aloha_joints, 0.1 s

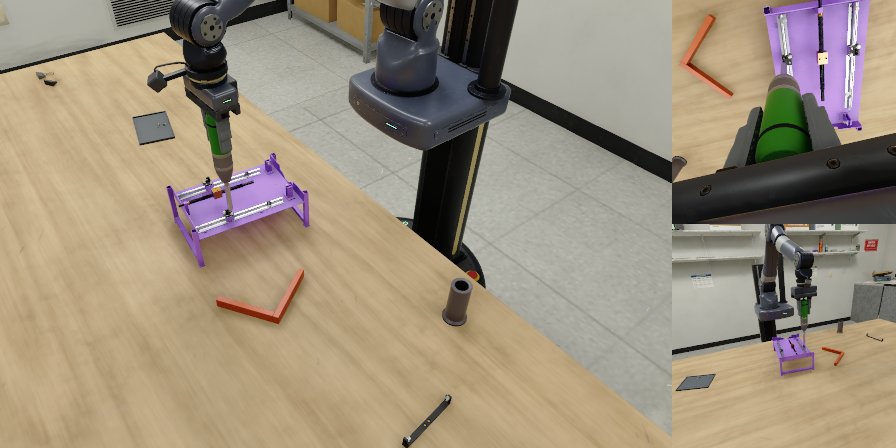R joints -6 44 70 0 66 4, 582 54 277, -1 0 -100, 3 -100 0, 37. Torso joints 590. Base. Camera 931 858 842, -45 -59 -67, -79 61 1
[-0.103, 0.769, 1.226, -0.002, 1.155, 0.074, 0.33, 0.590, 0.000, 0.000, 0.000]

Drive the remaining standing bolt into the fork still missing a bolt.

[-0.104, 0.774, 1.233, -0.002, 1.144, 0.075, 0.00, 0.590, 0.000, 0.000, 0.000]
